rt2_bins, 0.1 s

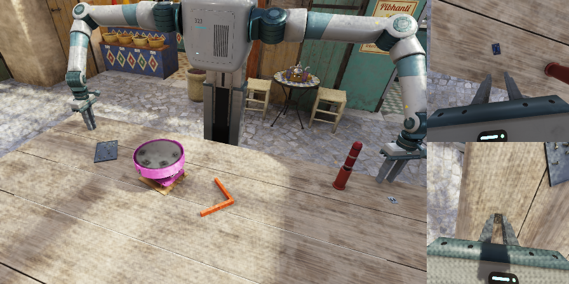R 339 -591 12, 0 0 -100, 99 13 0, 22. L 269 785 36, 1 -1 -100, 43 -90 1, 36. Base. Camera 1132 358 698, -76 -26 -59, -33 94 2

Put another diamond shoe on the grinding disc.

0 128 128 130 128 128 128 224 128 128 128 128 128 128 183 128 128 128
